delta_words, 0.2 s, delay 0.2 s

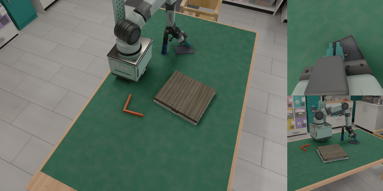R 369 1080 1225, 75 65 -11, -14 0 -99, 10. Camera 1108, 0 83 56, 100 0 0

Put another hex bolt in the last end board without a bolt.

R right 1 down 6 tipright 1
